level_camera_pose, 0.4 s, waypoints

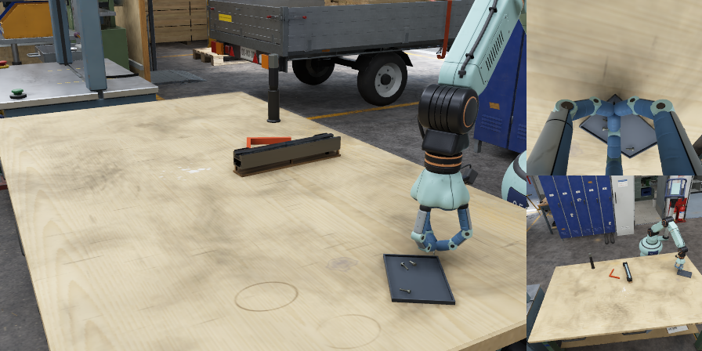R 296 466 893, 0 100 -1, 16 -1 -99, 0, tips 0 -8 132, 7 4 132, -7 4 131. Base. Camera 489, 0 34 94, 100 1 0
R574616473500600499516499401000t500500500i500500500m500500500 B500500500

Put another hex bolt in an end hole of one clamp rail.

R572614472500600499516499401000t500502499i498499499m502498499
